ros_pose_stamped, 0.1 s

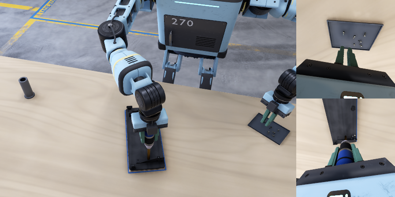R 623 -79 158, 0 -1 -100, -44 90 0, 35. L 354 360 49, 20 -17 -97, 65 76 0, 12. Base. Camera 1185 43 959, -67 -15 -72, -23 97 1
right_pose: {position: {x: 0.6233, y: -0.0786, z: 0.1582}, orientation: {x: 0.224, y: -0.975, z: 0.003, w: 0.001}}
right_gripper: {position: 0.0352}
left_pose: {position: {x: 0.3544, y: 0.3597, z: 0.0490}, orientation: {x: 0.345, y: 0.930, z: -0.047, w: 0.122}}
left_gripper: {position: 0.0117}
base: {forward: 0.0000, left: 0.0000, turn_left: 0.000}

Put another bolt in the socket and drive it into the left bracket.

right_pose: {position: {x: 0.6233, y: -0.0787, z: 0.1545}, orientation: {x: 0.224, y: -0.975, z: 0.001, w: 0.001}}
right_gripper: {position: 0.0252}
left_pose: {position: {x: 0.3548, y: 0.3597, z: 0.0489}, orientation: {x: 0.345, y: 0.930, z: -0.047, w: 0.122}}
base: {forward: 0.0000, left: -0.0002, turn_left: 0.000}
